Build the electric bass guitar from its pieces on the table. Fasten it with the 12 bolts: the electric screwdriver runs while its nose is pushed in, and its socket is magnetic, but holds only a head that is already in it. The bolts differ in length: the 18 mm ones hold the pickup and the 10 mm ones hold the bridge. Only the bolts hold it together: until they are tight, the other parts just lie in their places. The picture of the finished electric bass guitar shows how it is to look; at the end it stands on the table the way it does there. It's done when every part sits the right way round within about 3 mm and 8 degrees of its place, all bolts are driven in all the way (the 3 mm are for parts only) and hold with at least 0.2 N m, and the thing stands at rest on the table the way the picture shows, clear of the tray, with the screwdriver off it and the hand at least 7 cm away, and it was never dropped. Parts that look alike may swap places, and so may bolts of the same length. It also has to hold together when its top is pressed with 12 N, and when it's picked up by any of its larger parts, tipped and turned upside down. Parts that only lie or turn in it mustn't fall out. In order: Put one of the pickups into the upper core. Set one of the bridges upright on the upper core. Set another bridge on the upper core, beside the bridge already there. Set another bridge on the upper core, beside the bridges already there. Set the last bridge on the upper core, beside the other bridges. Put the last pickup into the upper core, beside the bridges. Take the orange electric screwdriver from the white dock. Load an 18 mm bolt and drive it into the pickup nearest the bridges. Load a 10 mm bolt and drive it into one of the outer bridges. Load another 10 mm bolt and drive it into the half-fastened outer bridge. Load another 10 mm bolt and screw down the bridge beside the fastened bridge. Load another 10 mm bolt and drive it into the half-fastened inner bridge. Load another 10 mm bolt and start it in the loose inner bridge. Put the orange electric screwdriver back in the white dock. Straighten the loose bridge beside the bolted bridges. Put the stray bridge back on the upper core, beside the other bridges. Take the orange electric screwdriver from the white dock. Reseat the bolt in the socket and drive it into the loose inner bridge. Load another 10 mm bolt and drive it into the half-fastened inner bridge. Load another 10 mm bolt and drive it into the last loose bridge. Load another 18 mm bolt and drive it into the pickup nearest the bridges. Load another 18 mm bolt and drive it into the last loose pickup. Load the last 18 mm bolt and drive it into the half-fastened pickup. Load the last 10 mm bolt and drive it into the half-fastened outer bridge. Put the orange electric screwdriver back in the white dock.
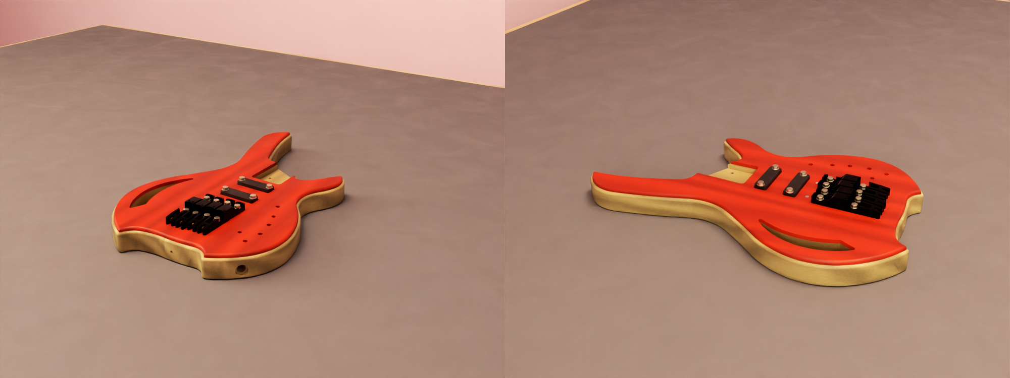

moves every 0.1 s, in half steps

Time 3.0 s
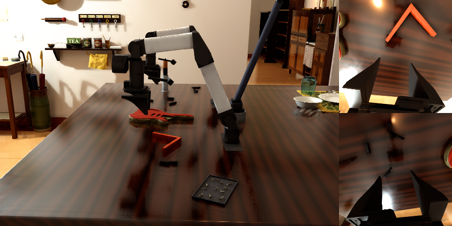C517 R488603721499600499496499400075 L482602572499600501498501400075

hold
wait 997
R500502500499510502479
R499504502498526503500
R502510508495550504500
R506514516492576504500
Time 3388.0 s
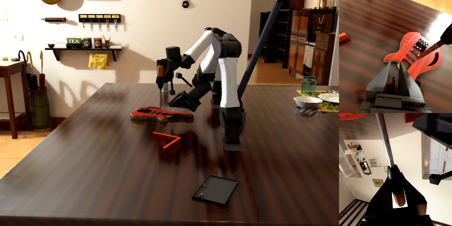C517 R490587646462509408593503463027 L503613632429569488482500598024

L505530430535476417500
L503534436545474410500
L494542452549474412500
L485548465549476419500
L480546476540480438500
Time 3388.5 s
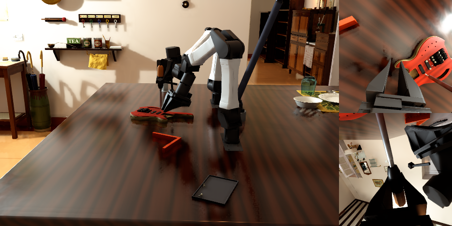C517 R490587646462509408593503463027 L497617618466594497459488590024

L479536485530484457500
L486524495519492472500
hold
hold
hold
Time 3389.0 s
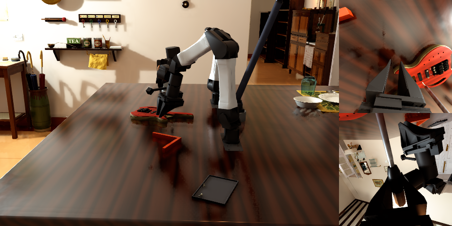C517 R490587646462509408593503463027 L492621616482598508448484584024

hold
L504502501499502497500
hold
hold
hold
L503502499
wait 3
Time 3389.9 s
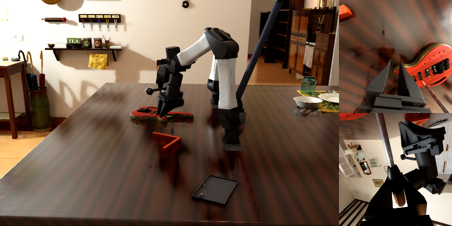C517 R490587646462509408593503463027 L493621616483598509449484584024

hold
hold
hold
hold
hold
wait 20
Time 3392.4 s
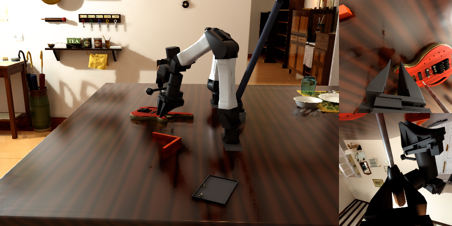C517 R490587646462509408593503463027 L493621616483598509449484584024

hold
hold
hold
hold
hold
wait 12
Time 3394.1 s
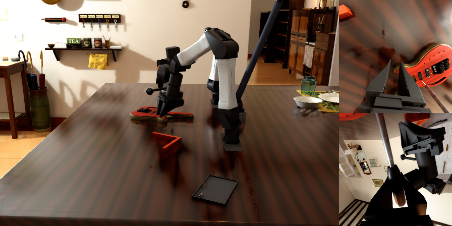C517 R490587646462509408593503463027 L493621616483598509449484584024

hold
hold
hold
hold
hold
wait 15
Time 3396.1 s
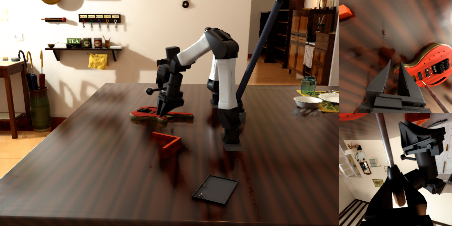C517 R490587646462509408593503463027 L493621616483598509449484584024

hold
hold
hold
hold
hold
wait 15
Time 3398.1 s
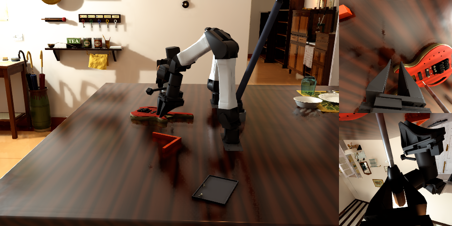C517 R490587646462509408593503463027 L493621616483598509449484584024

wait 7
R495480497
R495482497
R495484497
R497486498
R497486498
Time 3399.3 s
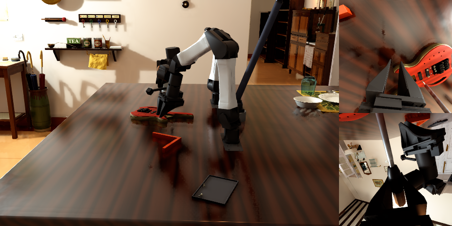C517 R490588646462509408593503463027 L493621616483598509449484584024

R497488498
hold
R496486495
R496486495
R496486495
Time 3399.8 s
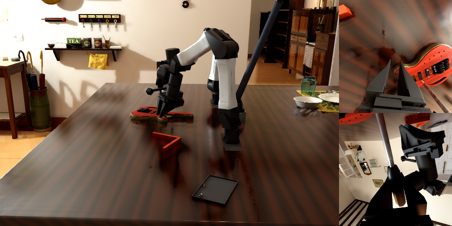C517 R490590646463509408593503463027 L493621616483598509449484584024

R498488496
R497488498
R497490498
R495490497
R495490497
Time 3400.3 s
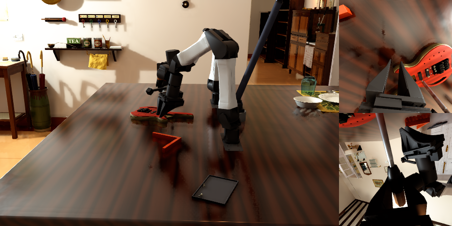C517 R490592646463509408593503463027 L493621616483598509449484584024

R495488497
R495486497495498511500
hold
hold
hold
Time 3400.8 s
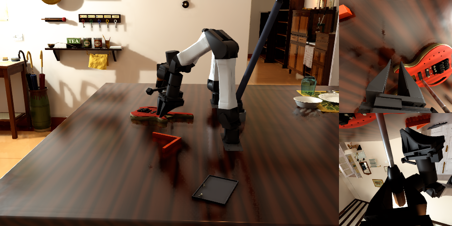C517 R490592646463509408593504463027 L493621616483598509449484584024

hold
hold
hold
hold
hold
hold
hold
hold
hold
hold
hold
hold
hold
hold
hold
hold
hold
hold
hold
hold
hold
hold
hold
hold
hold
hold
hold
hold
hold
hold
hold
hold
hold
hold
hold
hold
hold
hold
hold
hold
hold
hold
hold
hold
hold
hold
R497484498
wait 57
L500494500498502503500
L496478499493502514500
L493456507484504530500
L494430520476508549500
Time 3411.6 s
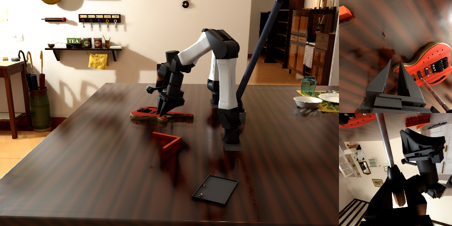C517 R490592646463508407593504463027 L493619617480598507451483586024

L502420536468514563500
L512424552460520575500
L523444562456524577500
L532472566454528573500
L534496560457526562500
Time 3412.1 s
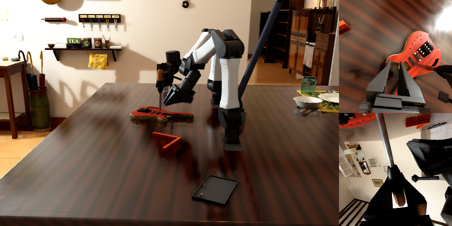C517 R490592646463508407593504463027 L499610629447585495474489596024

L531514546464522545500
L522516532474516531500
L509508516
hold
hold
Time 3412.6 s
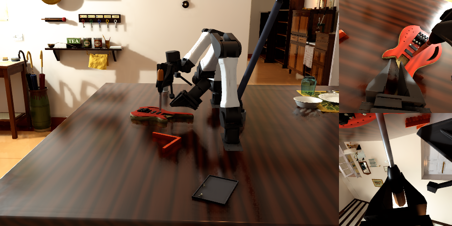C517 R490592646463508407593504463027 L505614636432573489487503599024

hold
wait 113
R497482498
hold
R498480499
hold
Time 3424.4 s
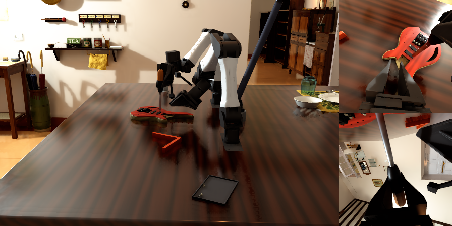C517 R490592646463508407593504463027 L505613636432572488487503599024

R500482500
hold
hold
hold
hold
hold
hold
hold
hold
hold
hold
hold
hold
hold
L499498502
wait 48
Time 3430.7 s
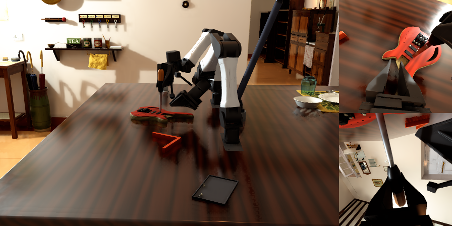C517 R490592646463508407593504463027 L505614636431572488487503599024

hold
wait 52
L499498494507496493500
L499498487514492480500
L496496478526486462500
L491494467538482446500
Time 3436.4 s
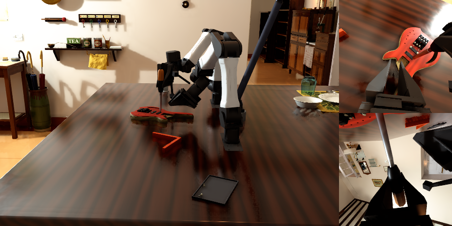C517 R490592646463508407593504463027 L503612634437577491482497598024

L483502454546476434500
L480516445551474426500
L478540441547474425500
L481560443539474430500
L486564454530480443500
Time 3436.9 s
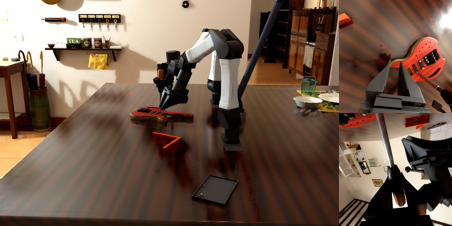C517 R491592646463508407593504463027 L494615620469595504457483589024

L491556464520486458500
L497538476512492472500
L501522491
hold
hold
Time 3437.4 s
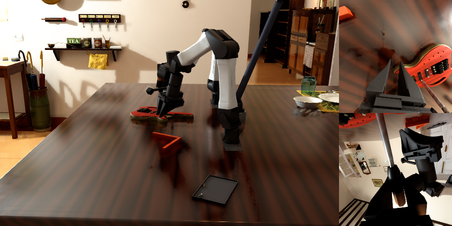C517 R490592646463508407593504463027 L493621616482598508449484584024

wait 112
R496484499
hold
hold
R494484498
hold
hold
hold
hold
hold
hold
hold
hold
hold
hold
hold
hold
hold
hold
hold
hold
hold
hold
hold
hold
hold
hold
hold
hold
hold
hold
hold
hold
hold
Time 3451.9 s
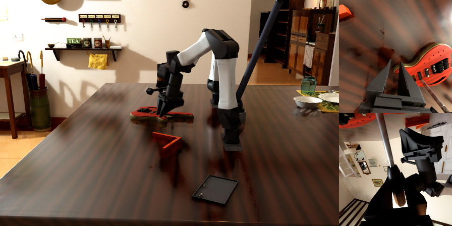C517 R490592646463508407593504463027 L493621616483598509449483584024

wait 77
R494484498
hold
hold
R494482498
hold
hold
hold
hold
hold
hold
hold
hold
hold
hold
hold
hold
hold
hold
hold
hold
hold
hold
hold
hold
hold
hold
hold
hold
hold
hold
hold
hold
hold
hold
hold
hold
hold
hold
hold
hold
hold
hold
hold
hold
hold
hold
hold
hold
hold
hold
hold
hold
hold
hold
hold
hold
hold
hold
hold
hold
hold
hold
hold
hold
hold
hold
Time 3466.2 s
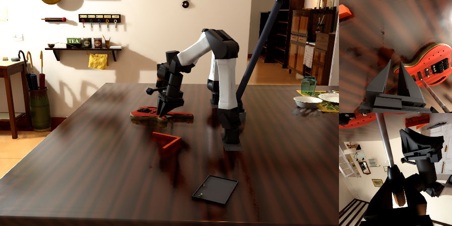C517 R490592647463508407593504463027 L493621616483598509449483584024

hold
hold
hold
hold
hold
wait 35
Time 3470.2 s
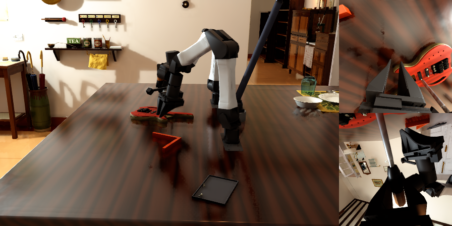C517 R490592647463508407593504463027 L493621616483598509449483584024

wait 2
L503494499498502503500
L498480499491502513500
L497458505484504530500
L497434515476508549500
L504420532468514563500
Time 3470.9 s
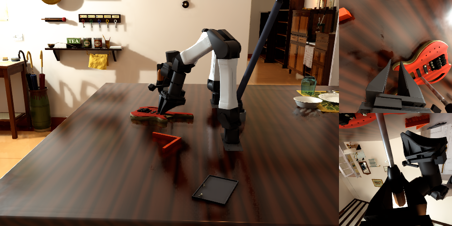C517 R490592647463508407593504463027 L494617619475597506454483587024

L512422550462518573500
L523440562456524577500
L533468564454526573500
L536494557455526561500
L531510543464522545500
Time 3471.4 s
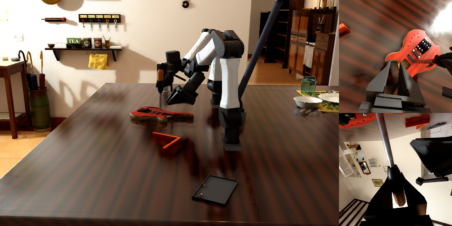C517 R490592647463508407593504463027 L502611631441581493479493598024

L521512529474516531500
L509506516
hold
hold
hold
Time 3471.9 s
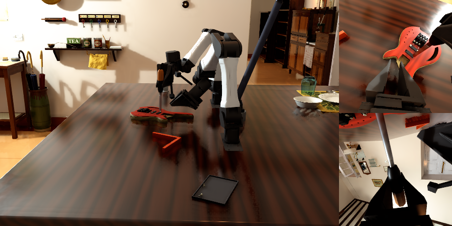C517 R490592647463508407593504463027 L505613635432573489487503599024

hold
hold
hold
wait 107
R495488497497500508500
R497496498498500503500
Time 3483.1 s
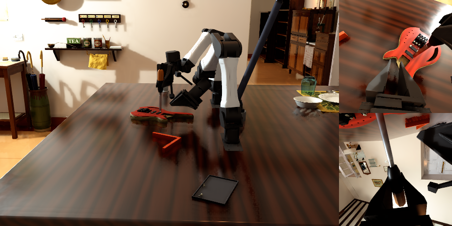C517 R490592647463508407593504463027 L505613635431572489487503599024

R500508500500500500500
R503524502502502494500
R508540506506502487500
R512556508508502481500
R513562509512502476500
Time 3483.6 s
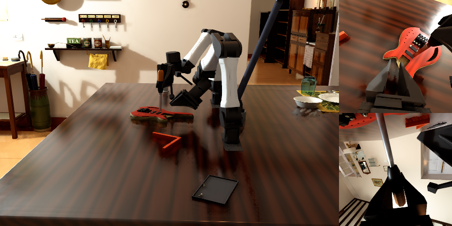C517 R490594646463508407593504463027 L505613635431572489487503599024

R516566509513502475500
R515566510514502473500
hold
R513564509
hold
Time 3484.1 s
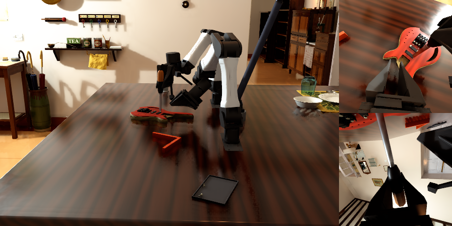C517 R490594647464508407593503464027 L505613635431572489487503599024

R512562508
hold
R513556506513502477500
R511546505513502482500
R507528505509502487500
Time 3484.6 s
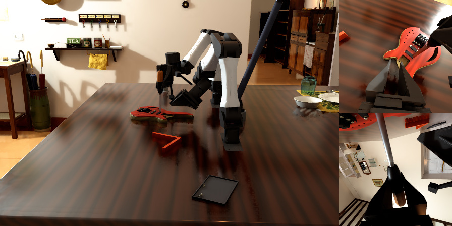C517 R490595646464508407593502464027 L505613635431572489487503599024

R502506501506502495500
R497492501503502499500
R497484498501502506500
R496486499
R496486499
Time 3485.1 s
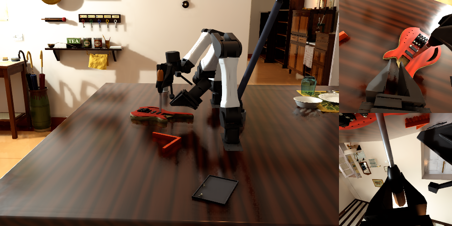C517 R490593646463508407593503463027 L505613635431572489487503599024

R496486499498500506500
R496488499
hold
hold
hold
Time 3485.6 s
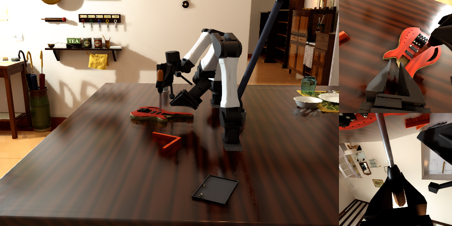C517 R490593646463509407593503463027 L505613635431572489487503599024

hold
hold
hold
hold
hold
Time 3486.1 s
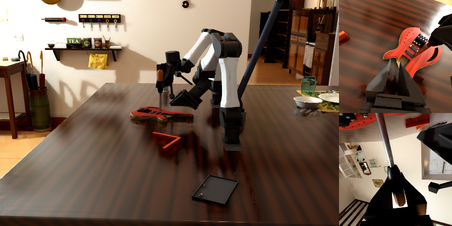C517 R490593646463509407593503463027 L505613635431572489487503599024

hold
hold
hold
hold
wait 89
R497488498498500506500
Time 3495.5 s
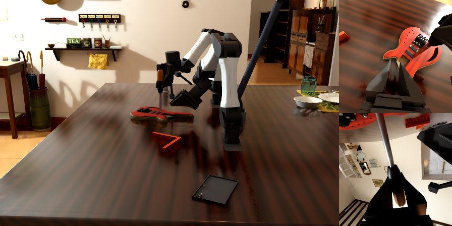C517 R490593646463509407593503463027 L505613635431572489487503599024

R497494498499500504500
R497504501499500502500
R499518502502500497500
R503532502504500491500
R509548504507502486500
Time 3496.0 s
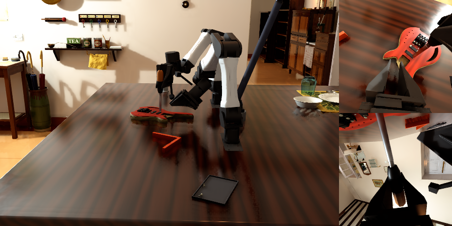C517 R490594646464509407593503464027 L505613635431572489487503599024

R513558506511502481500
R514562507512502476500
R516564509513502475500
R516564509
hold
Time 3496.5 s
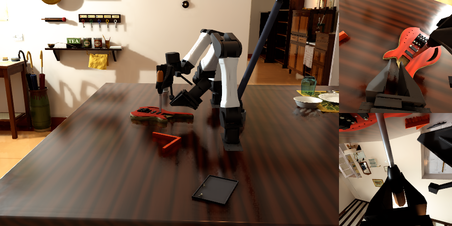C517 R490595646464508407593502464027 L505613635431572489487503599024

R516562509514502476500
hold
hold
hold
hold
